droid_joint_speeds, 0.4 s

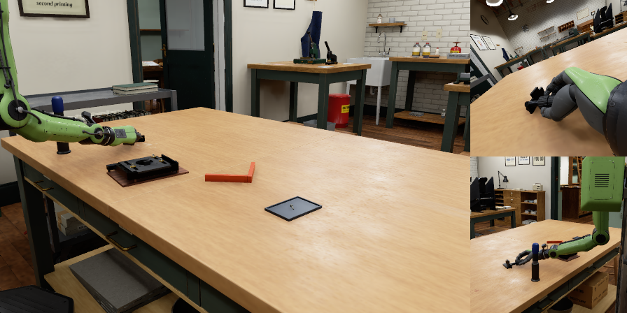R joints -10 8 82 0 70, 506 -192 29, 68 52 -52, 68 -72 17, 25, tips 15 28 123, 23 68 125, 6 68 125, -10 43 55. Torso joints 768. Base. Camera -618 -1149 389, 87 40 -29, 41 -91 -1

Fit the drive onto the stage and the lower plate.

[0.00, -0.02, 0.14, -0.14, -0.02, 0.89, 0.000, 0.000, 0.000, 0.000, 0.000, 0.000, 0.000, 0.000, 0.000, 0.000, 0.000, 0.000, 0.000, 0.000, 0.000, 0.000]
